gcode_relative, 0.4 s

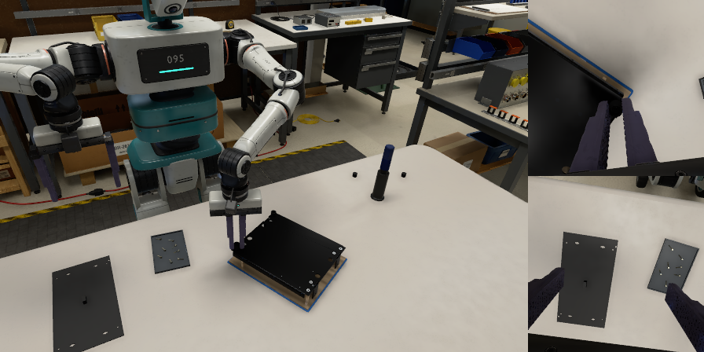R 379 -302 261, 0 0 -100, 0 100 0, 128. L 524 21 71, 0 0 -100, -34 -94 0, 16. Base. Camera 1187 -244 782, -73 38 -57, 45 89 2

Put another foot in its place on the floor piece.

T2 G91 G1 X-2.7 Y1.1 Z-3.9 A0.0 B0.0 C0.0 S0.0
